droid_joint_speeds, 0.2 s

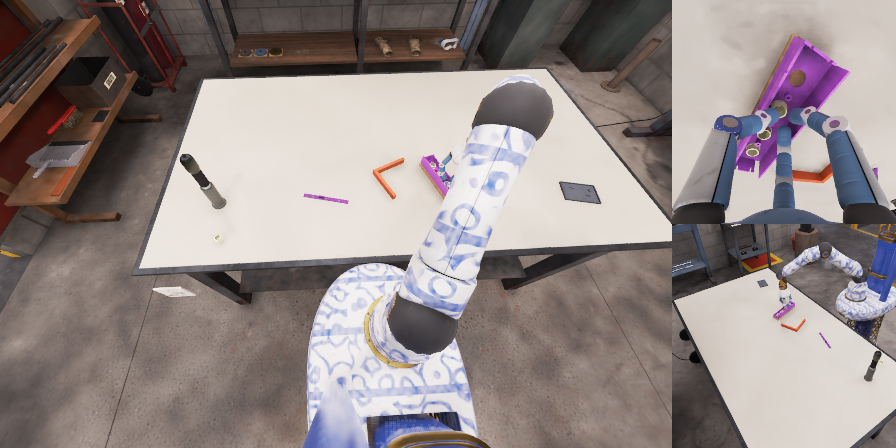R joints 25 47 -10 81 14 60 -149, 517 -259 45, -4 12 -99, -31 94 13, 14, tips 0 -15 146, 12 7 146, -13 8 146. Torso joints 455. Base. Camera 6 148 701, 48 -2 -88, -5 -100 0

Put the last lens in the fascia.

[0.00, -0.12, -0.01, -0.04, -0.04, 0.15, 0.04, 1.00, 0.000, 0.014, -0.003, -0.014, -0.010, -0.004, 0.010, -0.008, -0.003, 0.000, 0.000, 0.000, 0.00]
